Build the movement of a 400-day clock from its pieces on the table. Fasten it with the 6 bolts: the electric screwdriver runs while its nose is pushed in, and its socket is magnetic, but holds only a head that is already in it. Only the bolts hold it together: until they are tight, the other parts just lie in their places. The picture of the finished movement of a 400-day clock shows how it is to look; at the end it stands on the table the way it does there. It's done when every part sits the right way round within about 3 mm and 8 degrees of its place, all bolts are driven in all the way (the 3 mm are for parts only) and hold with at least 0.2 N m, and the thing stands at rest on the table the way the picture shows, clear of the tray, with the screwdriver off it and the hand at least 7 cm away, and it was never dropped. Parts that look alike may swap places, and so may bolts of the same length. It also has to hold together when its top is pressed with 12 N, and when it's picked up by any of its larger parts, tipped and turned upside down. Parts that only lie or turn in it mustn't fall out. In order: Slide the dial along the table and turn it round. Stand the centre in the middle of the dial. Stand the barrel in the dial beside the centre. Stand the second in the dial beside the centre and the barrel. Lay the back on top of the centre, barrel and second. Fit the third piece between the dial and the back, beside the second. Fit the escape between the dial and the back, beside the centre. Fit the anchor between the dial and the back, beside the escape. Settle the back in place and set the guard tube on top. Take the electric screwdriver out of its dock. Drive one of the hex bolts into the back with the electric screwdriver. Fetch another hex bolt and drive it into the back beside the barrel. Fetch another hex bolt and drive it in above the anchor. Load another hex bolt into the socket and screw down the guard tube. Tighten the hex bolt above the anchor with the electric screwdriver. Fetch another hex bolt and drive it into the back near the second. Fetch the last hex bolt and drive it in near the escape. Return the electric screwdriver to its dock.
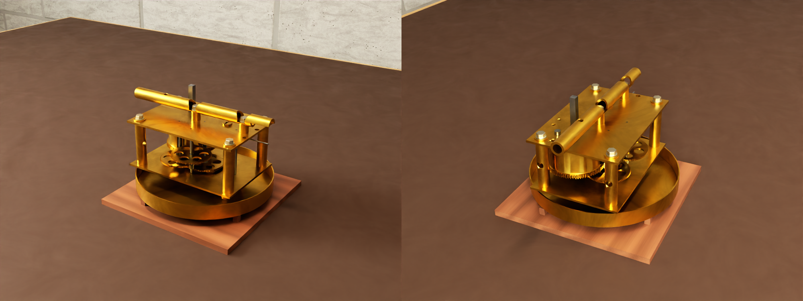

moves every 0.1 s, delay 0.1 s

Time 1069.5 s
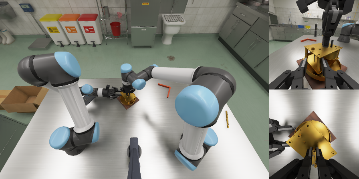C553 R488690378500600498600500495009 L471699387600509503503494400037

hold
hold
hold
L500500500500501500500
hold
L500500500500500500500
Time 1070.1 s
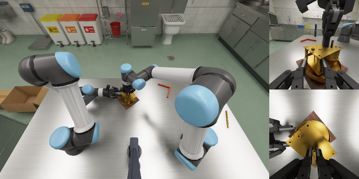C553 R488690378500600498600500495009 L471699387600509502503494400037

hold
hold
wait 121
L502500500
L503500500
L503500500499500500500
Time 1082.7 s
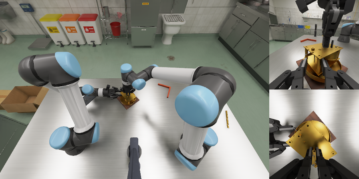C553 R488690378500600498600500495009 L471699387600509502503494400037

L503500499
L503500499
L502500500499500501500
L502500500
hold
